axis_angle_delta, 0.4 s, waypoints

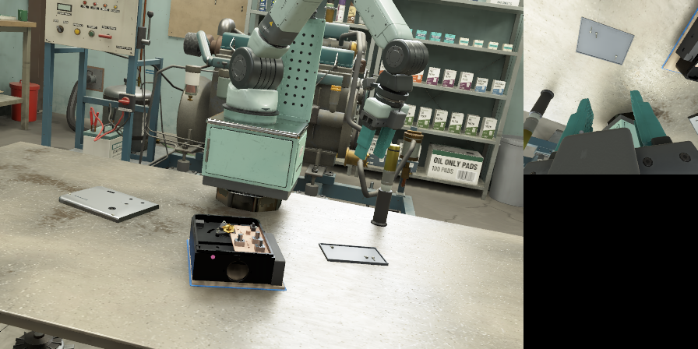R 272 313 259, -16 -15 -98, 73 -68 -2, 51. Camera 1536 284 501, -95 -16 -26, -20 97 14

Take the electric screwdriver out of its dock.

position: -11.3 5.3 -0.4; rotation: 0.20 -0.15 0.97 19.0; gripper: 5.8
